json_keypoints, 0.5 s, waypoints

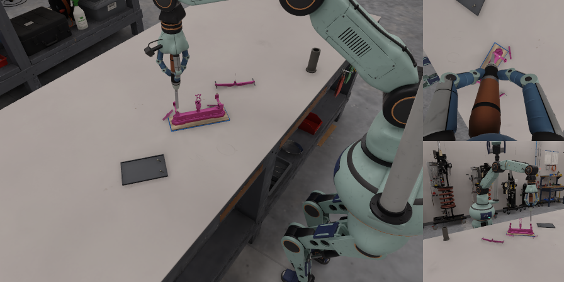R 601 171 245, 2 2 -100, 81 -59 1, 22, tips 0 -25 145, 15 7 144, -14 6 144. Base. Camera -13 787 836, 42 -55 -73, -80 -60 -1
{"arm": {"points": [598.8, 169.0, 364.6, 584.4, 183.4, 244.5, 618.1, 158.7, 244.8], "thumb": [0.0, -25.0, 145.0], "index": [14.6, 6.7, 143.7], "middle": [-14.2, 6.3, 143.6]}, "base": [0.0, 0.0, 0.000]}

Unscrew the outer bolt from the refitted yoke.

{"arm": {"points": [597.4, 167.7, 363.0, 595.7, 184.0, 243.3, 603.0, 157.7, 242.8], "thumb": [-1.0, 4.9, 128.0], "index": [-8.2, -12.3, 124.7], "middle": [7.8, -13.7, 123.6]}}
